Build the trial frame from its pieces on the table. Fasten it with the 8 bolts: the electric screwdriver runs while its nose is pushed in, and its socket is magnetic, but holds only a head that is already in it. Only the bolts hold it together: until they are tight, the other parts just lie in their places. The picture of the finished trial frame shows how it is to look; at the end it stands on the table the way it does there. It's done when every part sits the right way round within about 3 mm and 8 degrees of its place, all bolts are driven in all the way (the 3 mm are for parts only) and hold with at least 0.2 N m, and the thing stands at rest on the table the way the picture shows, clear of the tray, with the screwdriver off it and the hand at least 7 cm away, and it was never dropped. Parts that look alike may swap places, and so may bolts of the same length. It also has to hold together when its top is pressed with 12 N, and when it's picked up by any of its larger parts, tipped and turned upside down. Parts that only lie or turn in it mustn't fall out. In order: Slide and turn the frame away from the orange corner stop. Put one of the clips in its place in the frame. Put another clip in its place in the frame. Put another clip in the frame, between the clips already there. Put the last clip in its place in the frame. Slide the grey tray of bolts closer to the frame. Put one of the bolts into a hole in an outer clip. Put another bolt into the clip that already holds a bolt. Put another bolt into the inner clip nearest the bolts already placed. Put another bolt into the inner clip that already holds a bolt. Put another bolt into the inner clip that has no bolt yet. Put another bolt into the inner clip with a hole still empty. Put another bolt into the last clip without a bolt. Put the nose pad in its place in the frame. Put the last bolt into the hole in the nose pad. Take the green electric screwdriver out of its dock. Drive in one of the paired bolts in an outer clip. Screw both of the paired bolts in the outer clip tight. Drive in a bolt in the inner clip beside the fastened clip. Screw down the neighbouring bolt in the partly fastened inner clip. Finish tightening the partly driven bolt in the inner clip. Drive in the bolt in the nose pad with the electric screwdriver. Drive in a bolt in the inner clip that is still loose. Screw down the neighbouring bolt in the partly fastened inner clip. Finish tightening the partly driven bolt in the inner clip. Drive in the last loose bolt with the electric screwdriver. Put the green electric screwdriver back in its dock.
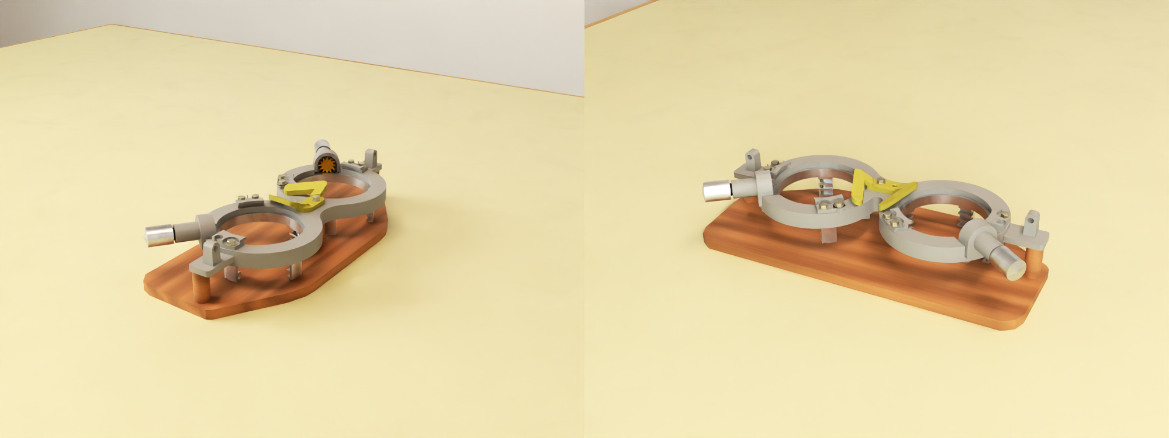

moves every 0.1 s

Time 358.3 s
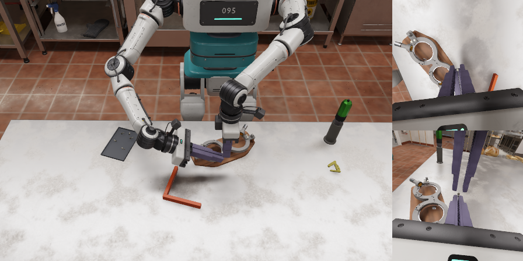C548 R527728422592540499499500400002e435686491 L530721422499600500499500400014e581636474

L501506500
L501506501
L500505501
L500503500
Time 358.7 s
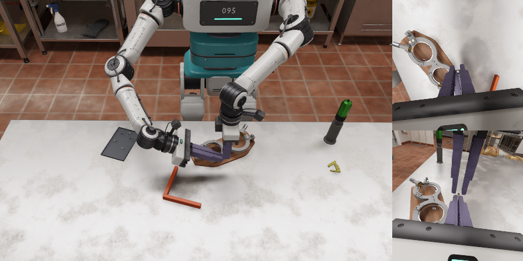C548 R527728422592540499499500400002e435686491 L530724422499600500499500400014e581637474

hold
hold
L500500500500500500497
hold
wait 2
